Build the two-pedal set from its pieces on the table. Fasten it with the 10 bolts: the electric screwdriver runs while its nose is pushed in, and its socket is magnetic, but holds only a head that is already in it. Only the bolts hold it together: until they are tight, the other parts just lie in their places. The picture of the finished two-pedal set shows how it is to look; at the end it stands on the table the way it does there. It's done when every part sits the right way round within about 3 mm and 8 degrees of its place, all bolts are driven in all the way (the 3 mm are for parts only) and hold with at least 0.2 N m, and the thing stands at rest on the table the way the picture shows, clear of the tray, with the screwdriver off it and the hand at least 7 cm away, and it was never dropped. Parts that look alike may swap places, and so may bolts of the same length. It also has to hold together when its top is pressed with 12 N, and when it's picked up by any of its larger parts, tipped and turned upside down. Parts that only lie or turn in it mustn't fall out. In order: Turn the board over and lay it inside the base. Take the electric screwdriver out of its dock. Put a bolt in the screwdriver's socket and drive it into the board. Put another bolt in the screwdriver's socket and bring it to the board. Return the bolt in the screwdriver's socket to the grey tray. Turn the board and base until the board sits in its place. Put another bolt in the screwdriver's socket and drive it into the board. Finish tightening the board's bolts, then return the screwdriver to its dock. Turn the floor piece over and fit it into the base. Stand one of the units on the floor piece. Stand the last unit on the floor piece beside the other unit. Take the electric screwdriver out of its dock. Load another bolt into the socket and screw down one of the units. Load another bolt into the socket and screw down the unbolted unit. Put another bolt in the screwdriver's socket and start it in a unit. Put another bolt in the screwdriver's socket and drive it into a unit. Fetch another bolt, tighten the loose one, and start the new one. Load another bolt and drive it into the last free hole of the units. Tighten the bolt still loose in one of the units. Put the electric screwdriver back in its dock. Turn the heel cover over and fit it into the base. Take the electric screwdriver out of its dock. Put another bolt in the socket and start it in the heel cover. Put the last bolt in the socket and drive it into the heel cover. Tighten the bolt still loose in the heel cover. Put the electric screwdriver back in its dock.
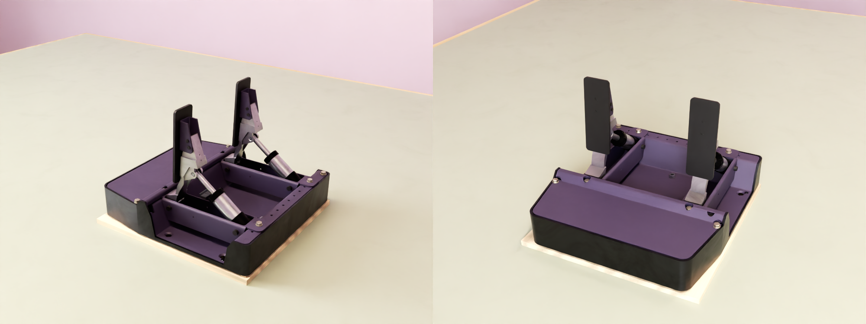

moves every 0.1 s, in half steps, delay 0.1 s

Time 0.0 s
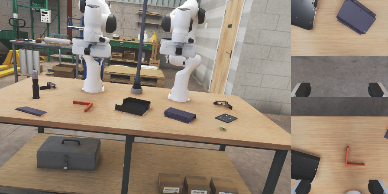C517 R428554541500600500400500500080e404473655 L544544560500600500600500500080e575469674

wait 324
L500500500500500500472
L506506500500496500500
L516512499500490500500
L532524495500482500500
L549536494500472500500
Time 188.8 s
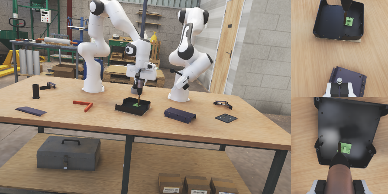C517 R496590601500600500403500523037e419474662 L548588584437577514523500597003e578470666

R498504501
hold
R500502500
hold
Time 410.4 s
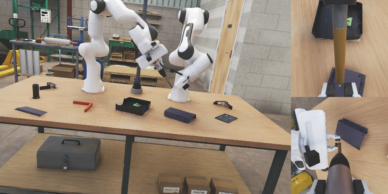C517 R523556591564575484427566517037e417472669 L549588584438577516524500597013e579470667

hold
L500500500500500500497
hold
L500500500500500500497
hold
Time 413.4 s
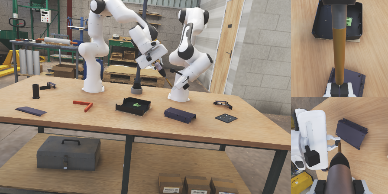C517 R523556591564575484427566517037e417472669 L549588584438577516524500597002e579470667

L500500500
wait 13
R498496501
R496494501
R494492502
R492488503
R491484503
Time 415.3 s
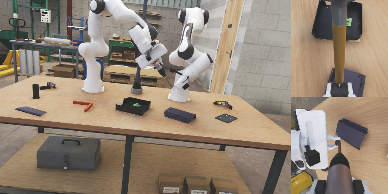C517 R522556591564575483427566517037e416472670 L549588584438577516524500597002e579470667

R488482502
R488480502
R488482502
R490488501
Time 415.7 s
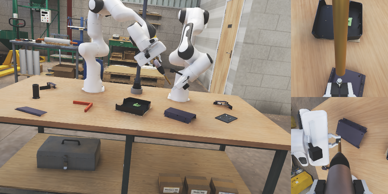C517 R520552592564575484427566517037e414471672 L549588584438577516524500597002e579470667

R494492500
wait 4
R498498501
hold
hold
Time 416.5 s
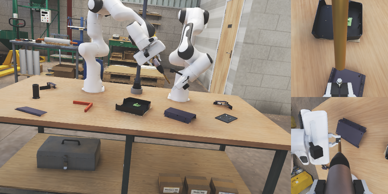C517 R519551592564575484427566517037e412470673 L549588584438577516524500597002e579470667

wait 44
R496504501501500502500 L499504503
R491512503503500508500 L498512505501498502500
R480528509504500518500 L490522514501498508500
R465544516507500527500 L479530526503498514500
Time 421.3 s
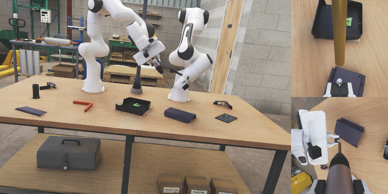C517 R518552592562577485425564518037e412470673 L549589585437576516524500597002e579470666

R453562523511500537500 L465536540504496518500
R445572525511500545500 L453540548505496521500
R444580528513500549500 L446540553504496524500
R446580527513500549500 L447540554505496526500
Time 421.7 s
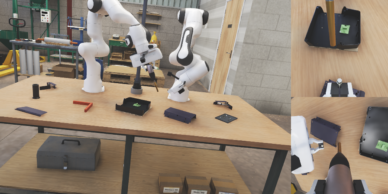C517 R509565596539592490411540522037e412470673 L542596592428567516522501598002e577471662

R454574525511500545500 L447538554507496525500
R464562519508500535500 L448538556507496525500
R475548513507498525500 L447538554507496525500
R486532507505498513500 L446538553505496526500
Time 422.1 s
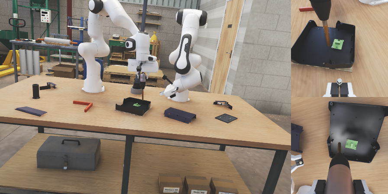C517 R498581601507600497403507524037e416472668 L530605604416553516519501598002e573474654

R495516504502500506500 L445540549505498521500e461530444
L447540542504498518500
L454538533503498514500
L462532524
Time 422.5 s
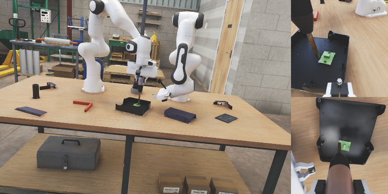C517 R497586602500600499403500524037e418473665 L518613614409538515517500599002e566480643

L471522514501500504500
L483514506
L492508503
R500498500501500502500
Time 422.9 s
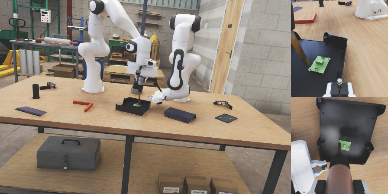C517 R497586602500600499403500524037e418473666 L512618618407534515516500599002e561484637

hold
hold
hold
hold
hold
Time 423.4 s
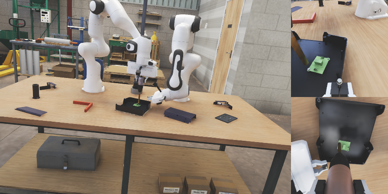C517 R496586602499600500403500524037e418473665 L511619618407534515516500599002e561485637

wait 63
L500502500
L500504500
hold
L499502498
L499504498
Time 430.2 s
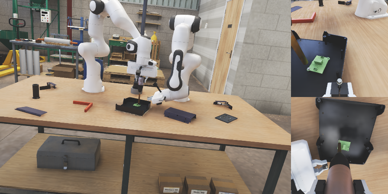C517 R497586602499600500403500524037e418473665 L511619618407534515516500599002e561485636

hold
L500502500
L498502501
L498504501
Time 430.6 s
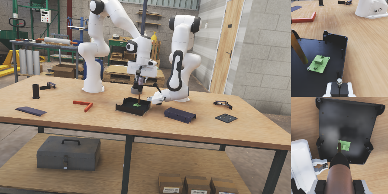C517 R497586602499600500403500524037e418473665 L511620618407534515516500599002e560485636

hold
hold
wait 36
R500500500 L500502500
R500504500
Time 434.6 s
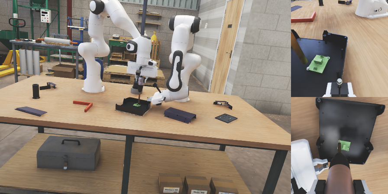C517 R497586602499600500403500524037e418473665 L511620618407534515516500599002e560486635

R500510500
R501512497 L500504500
R501514497
R502512499 L500506500
